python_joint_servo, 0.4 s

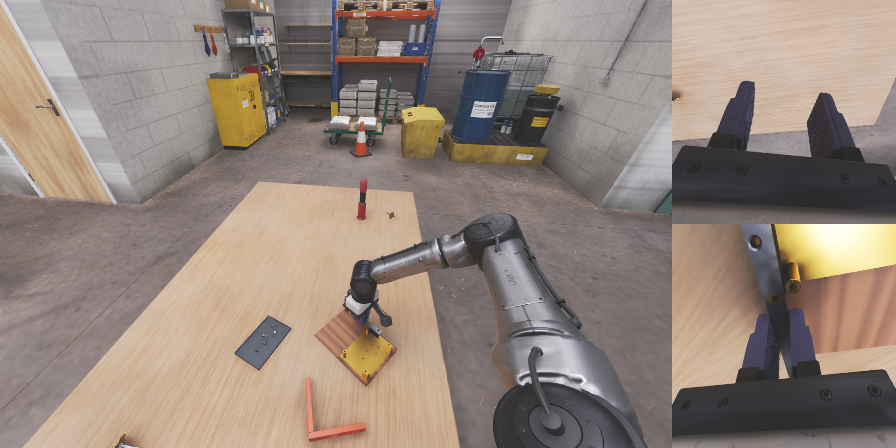R joints 53 85 -89 97 81 -55 33, 356 -568 43, 1 0 -100, 32 95 0, 14. L joints 90 56 -87 119 91 -92 63, 449 251 285, 0 0 -100, 0 100 0, 50. Torso joints 345. Base. Head -64 35. Camera 199 -78 752, 36 -73 -57, -90 -45 0
right.servo_j([0.929, 1.486, -1.551, 1.694, 1.420, -0.962, 0.579])
right.gripper.move(0.014)
left.servo_j([1.567, 0.978, -1.521, 2.084, 1.590, -1.613, 1.107])
left.gripper.move(0.050)
torso.move(0.345)
base.move(0.000, 0.000, 0.000)
head.move(-1.109, 0.611)

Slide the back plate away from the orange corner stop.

right.servo_j([0.888, 1.567, -1.563, 1.656, 1.501, -0.895, 0.505])
right.gripper.move(0.000)
left.servo_j([1.567, 0.976, -1.521, 2.084, 1.590, -1.613, 1.108])
